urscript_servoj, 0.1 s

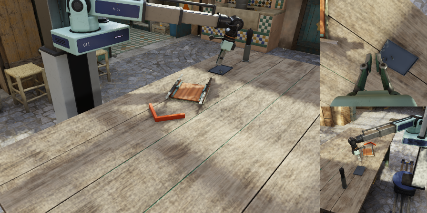R joints -45 82 170 170 2 -98 8, 555 523 84, -22 -17 -96, -60 80 0, 11. Torso joints 680. Base. Camera 1292 -750 610, -60 63 -50, 73 68 0
servoj([-0.7935, 1.4362, 0.170, 0.170, 0.0324, -1.7164, 0.1473])
rq_move(227)
set_torso([0.680])
set_base([0.000, 0.000, 0.0000])

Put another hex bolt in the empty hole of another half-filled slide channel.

servoj([-0.8527, 1.4374, 0.182, 0.182, -0.0074, -1.7556, 0.0063])
set_base([0.000, 0.000, 0.0001])
